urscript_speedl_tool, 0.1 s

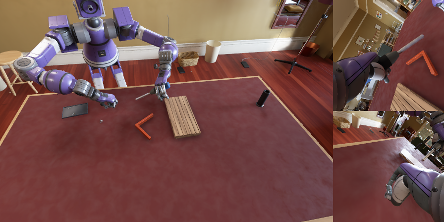R -325 747 720, 0 100 -1, 93 1 36, 0, tips 18 41 105, 19 54 107, 7 45 63, -10 43 56. L -1 621 686, 28 85 -44, 45 29 85, 0, tips 19 -67 114, 22 -74 125, 5 -42 121, -13 -61 121. Base. Camera 789, 1 73 68, 100 -2 0

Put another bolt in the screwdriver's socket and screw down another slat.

speedl(in_tool([-0.023, -0.009, -0.013, 0.00, 0.01, 0.67]), a=5) # right
rq_move(255) # right
set_thumb([0.000, 0.000, 0.000]) # right
set_index([0.000, 0.000, 0.000]) # right
set_middle([0.000, 0.000, 0.000]) # right
set_ring([0.000, 0.000, 0.000]) # right
speedl(in_tool([0.000, 0.000, 0.000, 0.00, 0.00, 0.00]), a=5) # left
rq_move(255) # left
set_thumb([0.000, 0.000, 0.000]) # left
set_index([0.000, 0.000, 0.000]) # left
set_middle([0.000, 0.000, 0.000]) # left
set_ring([0.000, 0.000, 0.000]) # left
set_base([0.000, 0.000, 0.00])
